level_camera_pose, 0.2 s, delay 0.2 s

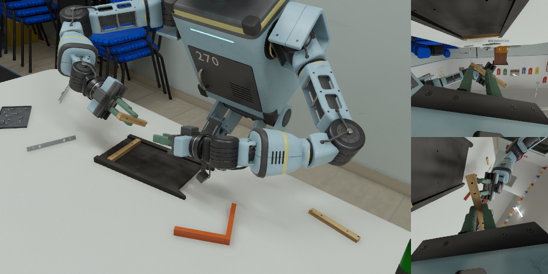R -161 552 1032, 75 27 -60, 53 -79 30, 15. L -71 587 995, -76 23 60, -65 -26 -72, 26. Base. Camera 1461, 4 50 87, 100 -8 0
R460638508575527440553421530015 L482647499424523560435474428026 B500500500

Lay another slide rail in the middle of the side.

R463642508566552446574469560000 L495647496434554552425448459026
